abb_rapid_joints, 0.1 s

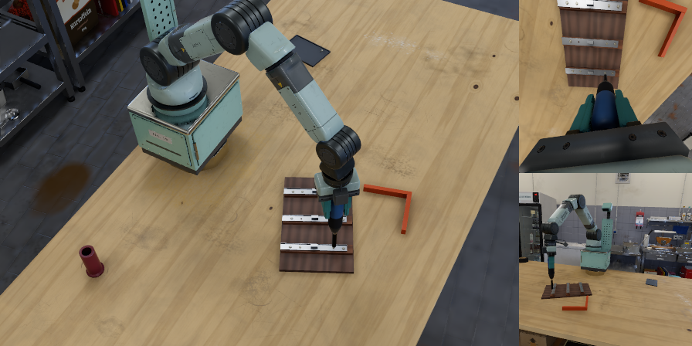R joints 12 44 0 89 0 47 38, 531 -145 197, 0 0 -100, 76 65 0, 36. Camera 917 -1001 1465, -37 53 -77, 86 51 -6
MoveAbsJ [12.2,44.2,0.0,89.2,0.0,46.5,37.6], vmax, fine, tool0;
g_MoveTo 35.6;

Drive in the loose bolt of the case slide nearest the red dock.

MoveAbsJ [11.8,44.2,-0.1,90.2,-0.1,45.7,37.9], vmax, fine, tool0;
g_MoveTo 0.5;
